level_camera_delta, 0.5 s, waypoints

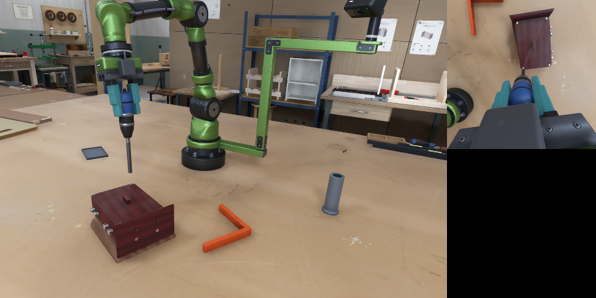R -227 173 705, 15 98 -16, -71 0 -70, 36. Camera 450, 2 35 94, 100 -5 0

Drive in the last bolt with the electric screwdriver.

R502516501500500500490
